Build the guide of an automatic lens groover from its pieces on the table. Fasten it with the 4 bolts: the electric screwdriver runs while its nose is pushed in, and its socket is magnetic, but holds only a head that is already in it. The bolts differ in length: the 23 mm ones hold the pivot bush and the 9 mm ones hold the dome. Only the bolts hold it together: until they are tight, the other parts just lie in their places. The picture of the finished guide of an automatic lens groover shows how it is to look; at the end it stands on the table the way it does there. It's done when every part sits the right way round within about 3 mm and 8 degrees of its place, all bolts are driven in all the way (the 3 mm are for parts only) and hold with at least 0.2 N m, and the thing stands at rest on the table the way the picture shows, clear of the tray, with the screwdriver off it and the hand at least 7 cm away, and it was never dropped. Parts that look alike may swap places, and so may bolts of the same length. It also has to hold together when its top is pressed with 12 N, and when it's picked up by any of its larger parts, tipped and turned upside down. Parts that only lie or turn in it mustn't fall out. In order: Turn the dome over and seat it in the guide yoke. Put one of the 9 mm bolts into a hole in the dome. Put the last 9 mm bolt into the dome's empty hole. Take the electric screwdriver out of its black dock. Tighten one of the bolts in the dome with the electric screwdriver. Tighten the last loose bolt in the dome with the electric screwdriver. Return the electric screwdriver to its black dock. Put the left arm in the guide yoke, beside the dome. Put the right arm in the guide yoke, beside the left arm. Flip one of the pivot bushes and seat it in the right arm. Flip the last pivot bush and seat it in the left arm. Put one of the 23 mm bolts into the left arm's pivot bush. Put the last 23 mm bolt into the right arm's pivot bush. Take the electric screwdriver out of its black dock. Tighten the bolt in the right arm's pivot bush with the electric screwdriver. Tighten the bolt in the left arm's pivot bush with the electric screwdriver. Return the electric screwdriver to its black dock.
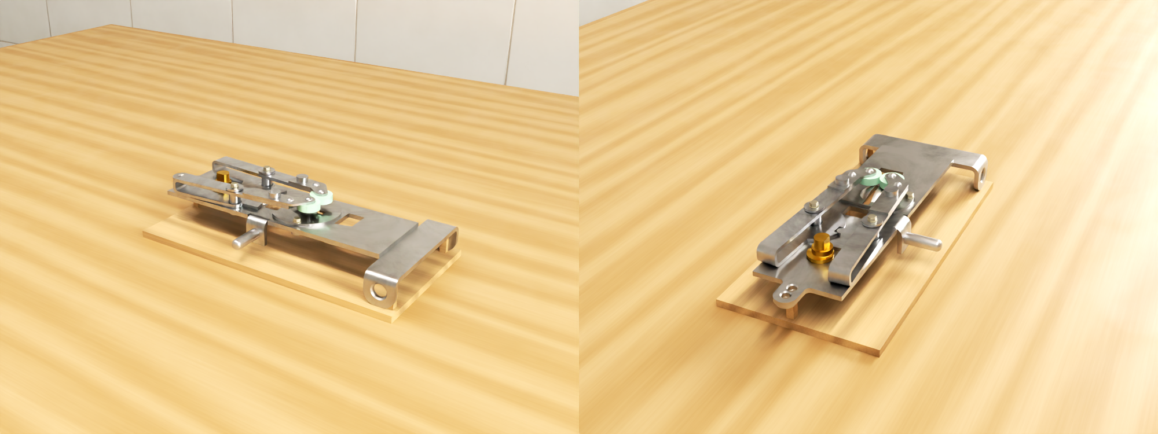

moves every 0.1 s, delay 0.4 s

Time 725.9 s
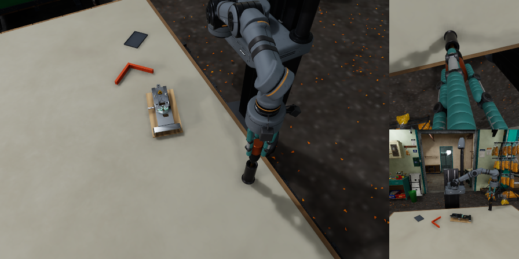C555 R544707378501600500417501555035e533633437

R487470513
R478481522
R469491530
R465498535e473489535
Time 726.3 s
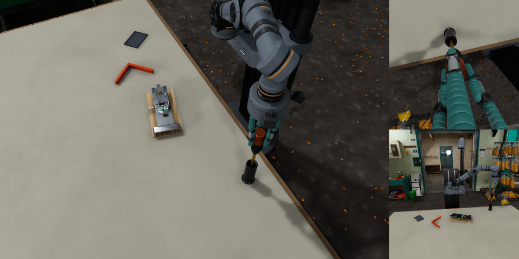C555 R543692379501600500417501555035e534627437

R464502537
R464504537
R464503537
R464503536
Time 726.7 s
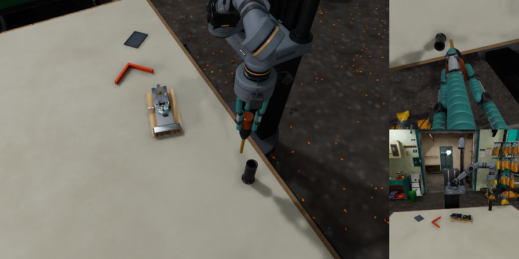C555 R535686387500600499417501555035e528619446

R464502537
R464502537
R464502537
R464503537
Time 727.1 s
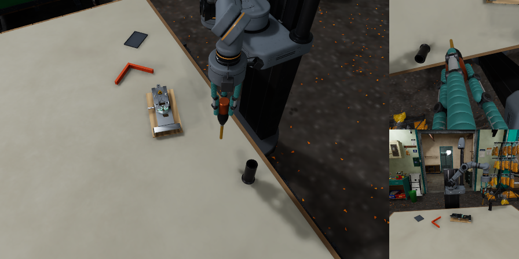C555 R517688405501600499417501555035e517614463

R465503537
R464502536
R464502536
R464502535
